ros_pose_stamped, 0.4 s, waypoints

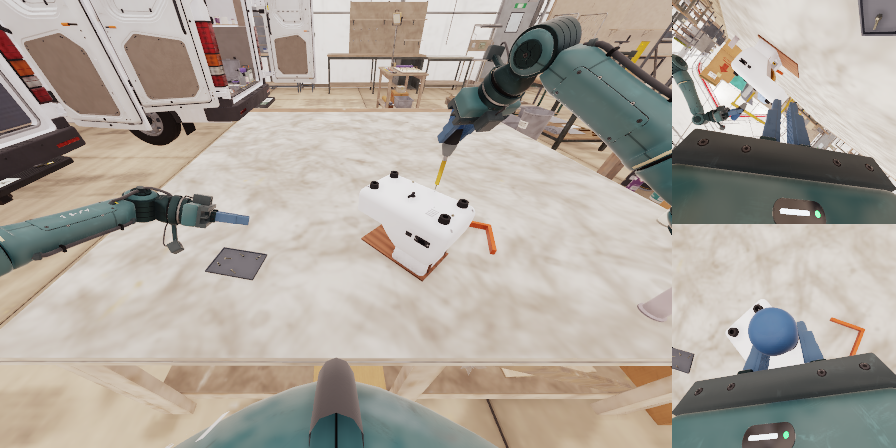R 647 -269 341, 60 13 -79, 21 -98 0, 36. L 553 232 165, 18 -92 -35, 81 34 -48, 10. Base. Head 0 40. Camera 115 0 520, 77 0 -64, 0 -100 0
right_pose: {position: {x: 0.6471, y: -0.2692, z: 0.3411}, orientation: {x: -0.941, y: -0.101, z: -0.320, w: 0.035}}
right_gripper: {position: 0.0358}
left_pose: {position: {x: 0.5531, y: 0.2321, z: 0.1646}, orientation: {x: 0.335, y: 0.749, z: -0.467, w: 0.330}}
left_gripper: {position: 0.0096}
base: {forward: 0.0000, left: 0.0000, turn_left: 0.000}
head: {pan: 0.001, tilt: 0.698}

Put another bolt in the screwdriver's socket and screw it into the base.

right_pose: {position: {x: 0.6468, y: -0.2692, z: 0.3421}, orientation: {x: -0.941, y: -0.101, z: -0.320, w: 0.035}}
right_gripper: {position: 0.0262}
left_pose: {position: {x: 0.5583, y: 0.2667, z: 0.1362}, orientation: {x: 0.502, y: 0.756, z: -0.322, w: 0.269}}
left_gripper: {position: 0.0098}
base: {forward: 0.0000, left: -0.0002, turn_left: 0.000}
